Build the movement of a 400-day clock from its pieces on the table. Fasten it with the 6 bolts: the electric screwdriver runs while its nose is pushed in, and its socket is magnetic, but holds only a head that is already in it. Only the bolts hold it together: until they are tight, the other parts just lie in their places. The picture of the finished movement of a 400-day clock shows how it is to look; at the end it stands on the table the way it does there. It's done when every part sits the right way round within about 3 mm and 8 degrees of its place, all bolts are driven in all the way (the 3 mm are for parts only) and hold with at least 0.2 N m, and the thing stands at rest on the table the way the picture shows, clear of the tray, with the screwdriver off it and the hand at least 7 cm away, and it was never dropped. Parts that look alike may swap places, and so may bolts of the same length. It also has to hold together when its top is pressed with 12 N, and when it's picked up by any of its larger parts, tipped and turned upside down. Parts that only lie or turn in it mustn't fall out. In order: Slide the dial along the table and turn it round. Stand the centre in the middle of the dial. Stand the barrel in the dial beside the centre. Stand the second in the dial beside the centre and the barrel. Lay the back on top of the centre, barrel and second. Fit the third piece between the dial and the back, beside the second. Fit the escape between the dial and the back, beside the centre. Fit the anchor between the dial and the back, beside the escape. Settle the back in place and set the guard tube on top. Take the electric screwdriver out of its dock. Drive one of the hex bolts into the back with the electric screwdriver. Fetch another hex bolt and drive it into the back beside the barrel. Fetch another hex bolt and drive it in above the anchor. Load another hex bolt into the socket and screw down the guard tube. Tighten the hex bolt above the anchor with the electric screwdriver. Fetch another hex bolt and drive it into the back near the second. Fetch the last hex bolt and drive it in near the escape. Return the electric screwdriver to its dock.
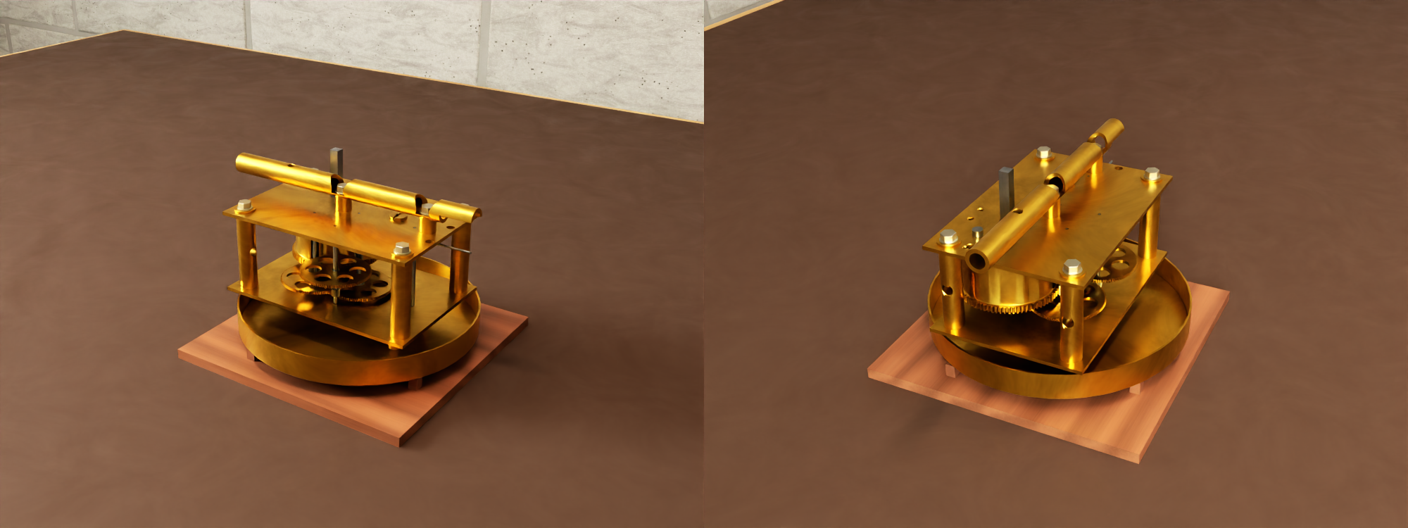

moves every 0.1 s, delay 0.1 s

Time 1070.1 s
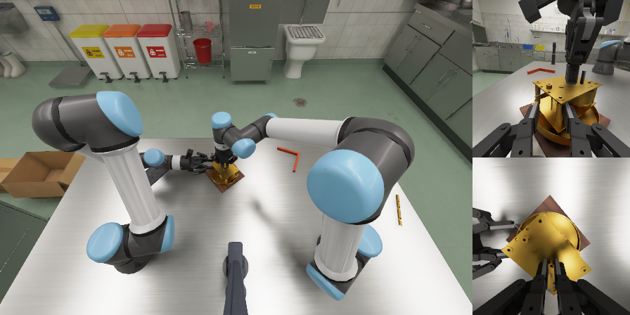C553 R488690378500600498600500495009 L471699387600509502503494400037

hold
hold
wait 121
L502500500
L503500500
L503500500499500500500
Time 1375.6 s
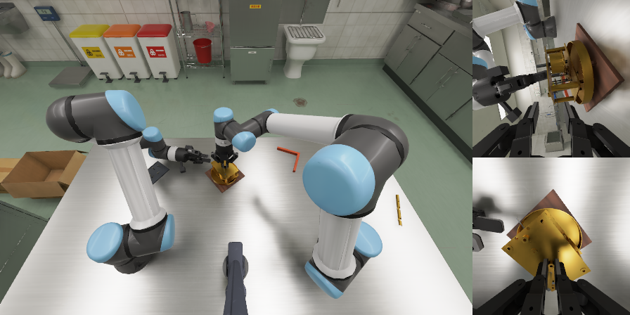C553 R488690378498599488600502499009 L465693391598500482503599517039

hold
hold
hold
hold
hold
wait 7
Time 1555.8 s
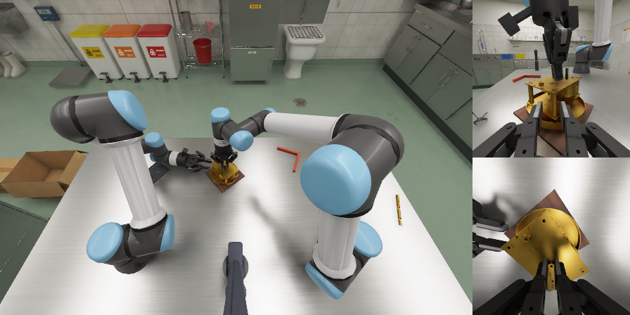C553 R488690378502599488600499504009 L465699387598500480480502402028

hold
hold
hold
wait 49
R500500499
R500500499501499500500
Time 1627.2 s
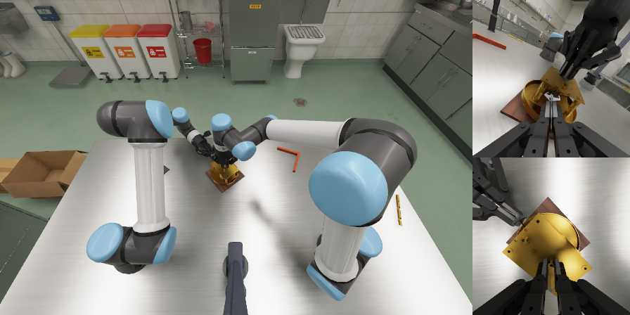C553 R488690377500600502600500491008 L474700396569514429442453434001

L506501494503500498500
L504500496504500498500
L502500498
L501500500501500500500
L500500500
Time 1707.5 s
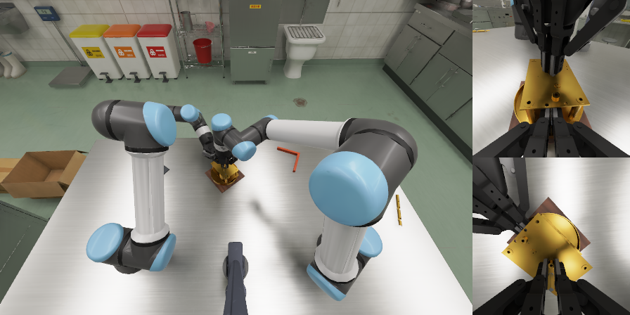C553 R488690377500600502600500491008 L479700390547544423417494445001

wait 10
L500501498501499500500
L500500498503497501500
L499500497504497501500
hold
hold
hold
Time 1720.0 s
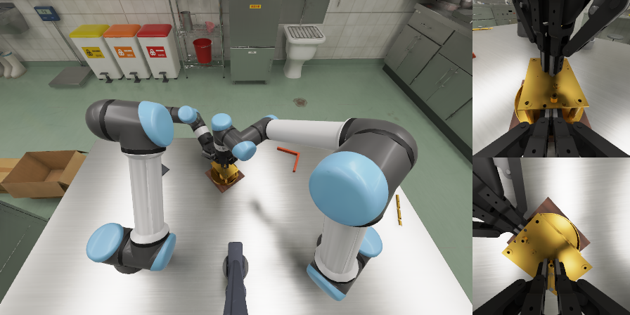C553 R488690377500600502600500491008 L478700390549547427418495442001

hold
hold
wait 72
L500501498502499501500
L500501498503498502500
L500501498503499502500
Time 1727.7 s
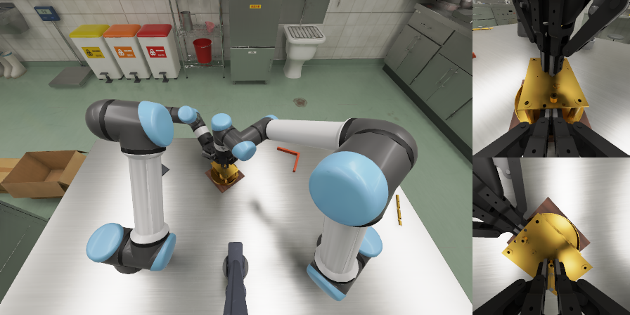C553 R488690377500600502600500491008 L478700390549548427419495442001

hold
hold
hold
hold
hold
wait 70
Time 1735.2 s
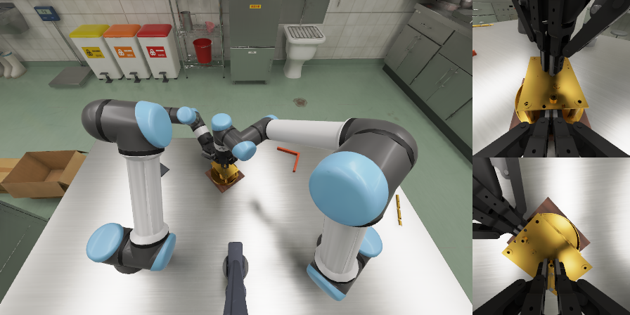C553 R488690377500600502600500491008 L478700390549550429419496441001

hold
hold
hold
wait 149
L500501499500499500500
L500501498501497499500
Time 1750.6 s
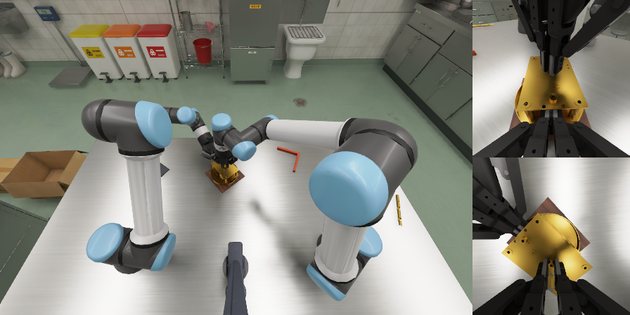C553 R488690377500600502600500491008 L478700390549551429419496441001

L500501498502496498500
hold
L500501499501499499500
hold
hold
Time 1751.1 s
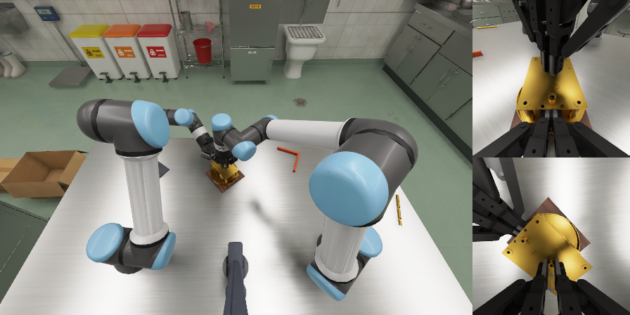C553 R488690377500600502600500491008 L478700390554550432422499437001

hold
hold
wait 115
L501501499500499500500
L501501498501498500500
hold
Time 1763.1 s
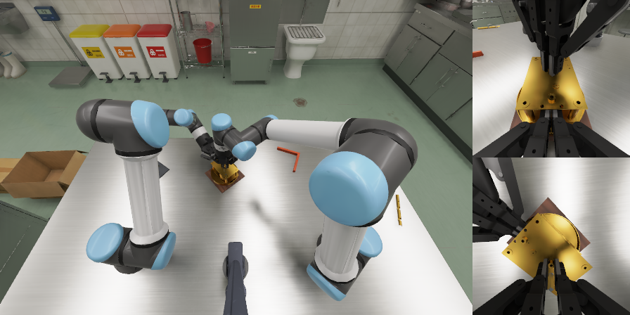C553 R488690377500600502600500491008 L478700389554550433423499437001

hold
hold
hold
hold
hold
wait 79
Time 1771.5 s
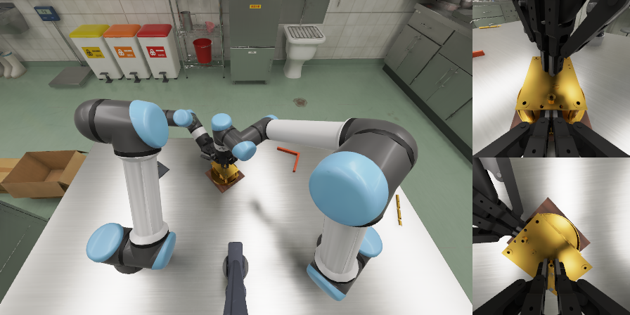C553 R488690377500600502600500491008 L478700389555551434423500436001

hold
hold
hold
hold
hold
hold
hold
hold
hold
hold
hold
hold
hold
hold
hold
hold
hold
hold
hold
hold
hold
hold
hold
hold
hold
hold
hold
hold
hold
hold
hold
hold
hold
hold
hold
hold
hold
hold
R500501500
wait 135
R500502500499500499500
hold
hold
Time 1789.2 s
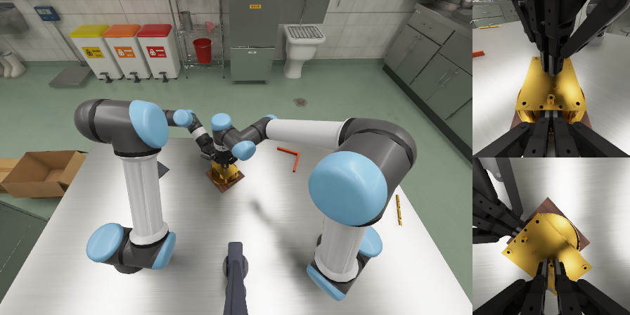C553 R488690377501600501600499491009 L478700389555551434423500436001

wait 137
R500501500501500501500
hold
hold
hold
hold
hold
hold
hold
hold
hold
hold
hold
hold
hold
hold
hold
hold
hold
hold
hold
hold
hold
hold
hold
L501502499500499499500
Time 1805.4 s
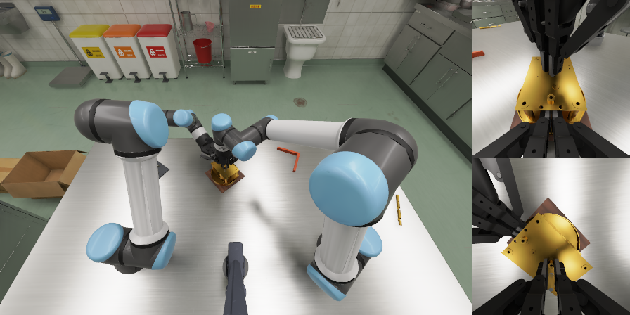C553 R488690377500600502600500491008 L478700389555551434423500436001

L501501499500498499500
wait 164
L501501499
hold
hold
hold
hold
hold
hold
hold
hold
hold
hold
hold
hold
hold
hold
hold
hold
hold
hold
hold
hold
hold
hold
hold
hold
hold
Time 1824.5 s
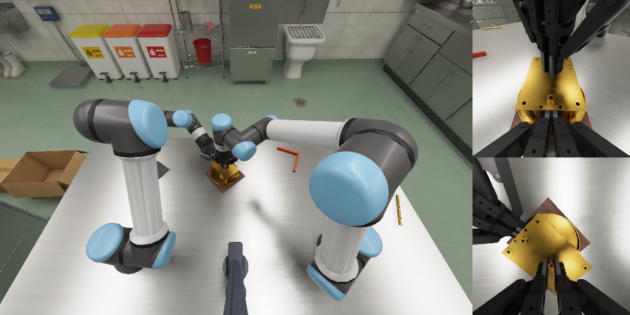C553 R488690377500600502600500491008 L478700389556551435424500435001

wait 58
L501501499500501500500
L501501499500504500500
L501501499500505500500
hold
hold
hold
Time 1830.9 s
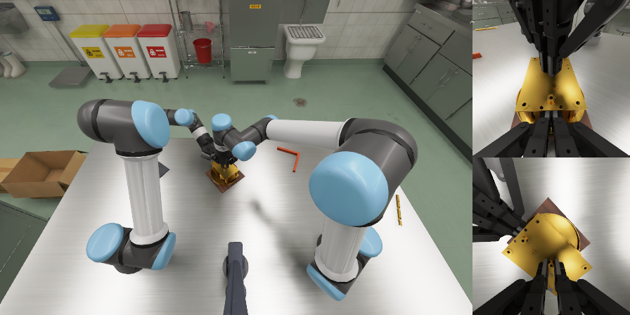C553 R488690377500600502600500491008 L478700389553550432421500439001

hold
hold
hold
hold
hold
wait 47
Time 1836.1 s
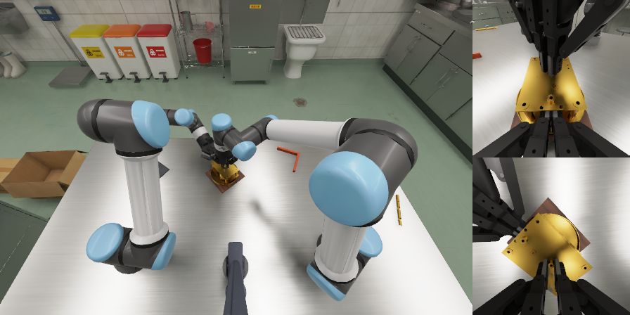C553 R488690377500600502600500491008 L478700389553550432421500439001

hold
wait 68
L501501500499499501500
L501501500498498502500
hold
hold
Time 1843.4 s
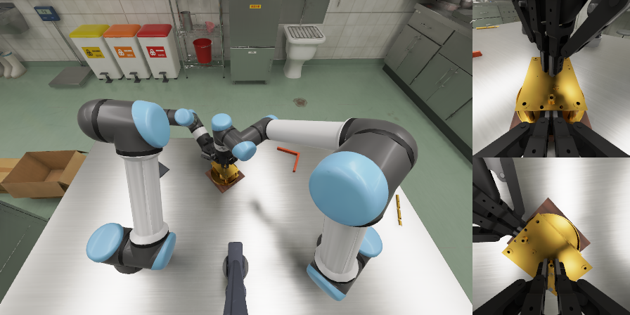C553 R488690377500600502600500491008 L478700389553550432422498437001

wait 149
R500501499
hold
R501501499
hold
hold
R500501500
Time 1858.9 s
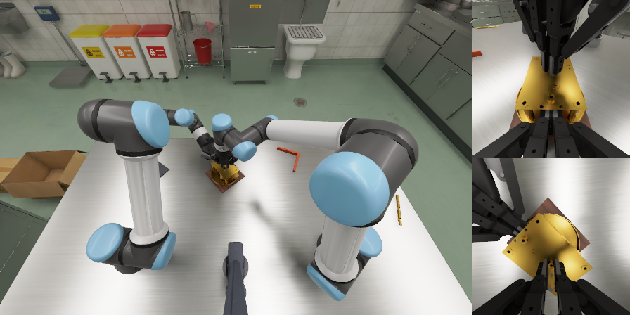C553 R488690377500600502600500491008 L478700389553550432422498437001

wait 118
L500500500500500501514
L500500500500500501503
hold
hold
hold
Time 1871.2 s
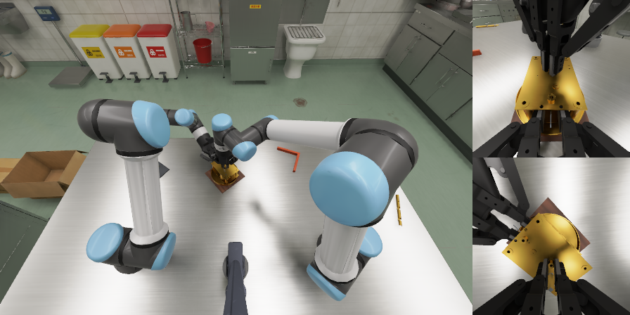C553 R488690377500600502600500491008 L478700389553550432422497437020

hold
hold
hold
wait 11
L500500501
L497497504
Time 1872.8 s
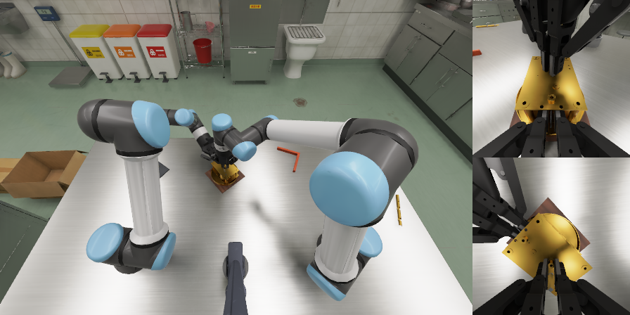C553 R488690377500600502600500491008 L478700389553550432422497437008

L494494507
L491492510
L490492512499500499500
L490494513496500495500
L490498511492500492500
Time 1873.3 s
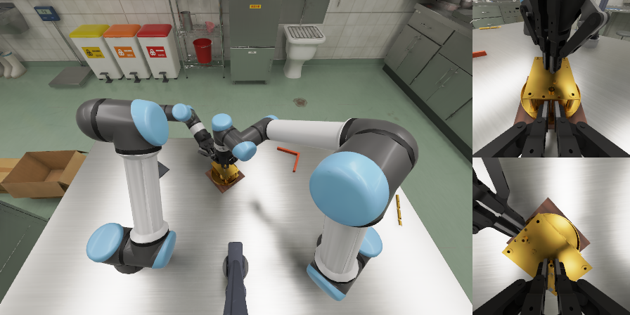C553 R488690377500600502600500491008 L475696394554549431422498437008

L493502507488500490500
L495504505486499488500
L496506504485499487500
L496506504485499487500
L496505503486499488500
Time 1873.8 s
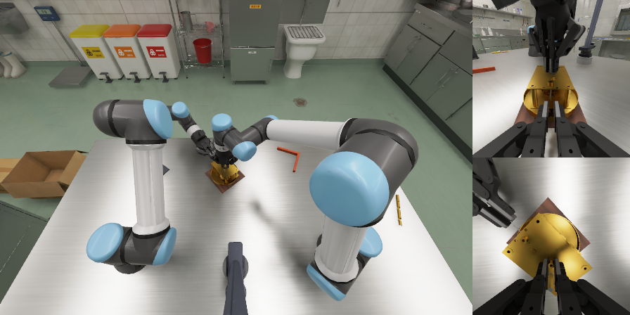C553 R488690377500600502600500491008 L471698398562522424423499437008

L497504502489500490500
L499503501494500494500
L500502500497500497500
L500500500
hold
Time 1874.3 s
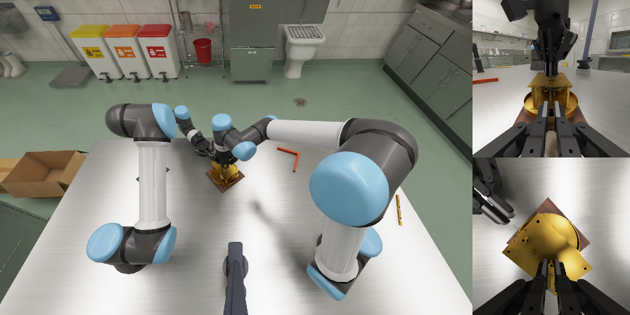C553 R488690377500600502600500491008 L470699398564504423423500436008

hold
hold
hold
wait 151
R500501500499500500500 L498499499503498497529
R500501500498500500500 L495497498509493491500
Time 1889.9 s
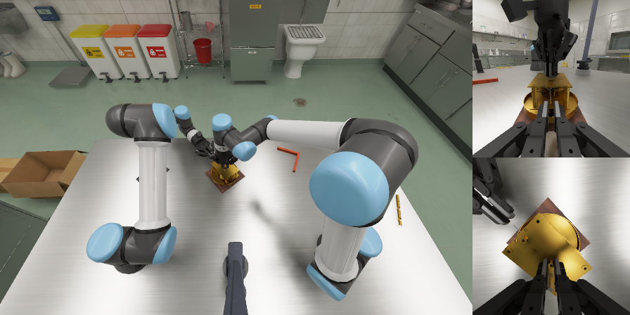C553 R488690377500600502600500491008 L470699398564504423423501436008

R500501501498500501500 L493495497513489487500
L492494496514488485500
L493494495515488485500
R500501500 L493495496517488486500
L494495495518489487500
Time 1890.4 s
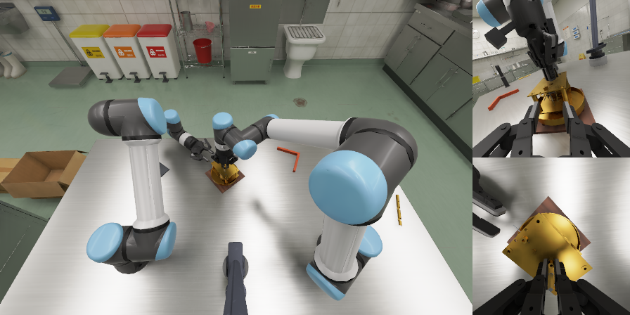C553 R488690377499600499600501491009 L467696396579503439442536427037

L495496495519490487500
L496496494520490489500
L497497494520491490500
L497497494521491490500
L497497494520491489500
